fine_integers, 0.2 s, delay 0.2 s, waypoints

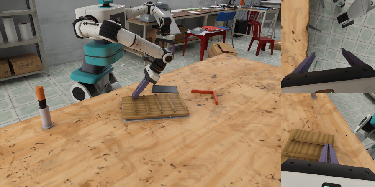R 373 -313 43, -53 -27 -80, -47 88 2, 6. L 376 299 68, 0 1 -100, -97 23 0, 116. Base. Camera 751 -1279 580, -30 84 -45, 94 34 0
37302,-31328,4326,6133,-24356,1789,600,37573,29923,6820,-19398,24625,20,11578,0,0,0

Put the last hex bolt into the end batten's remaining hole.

37299,-31327,4219,6098,-24391,1911,1500,37587,29932,7795,-19223,24778,72,11578,0,1,8
